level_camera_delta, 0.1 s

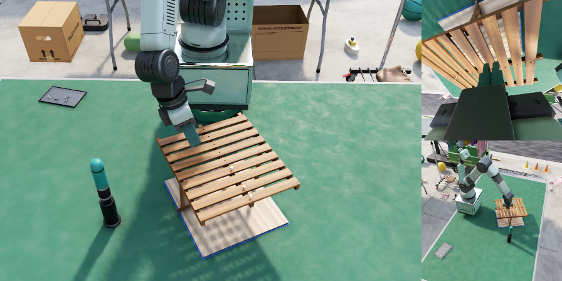R -44 684 740, 32 95 0, -26 9 96, 6. Camera 910, 0 68 73, 100 0 0

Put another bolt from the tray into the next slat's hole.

R540517484507512501494
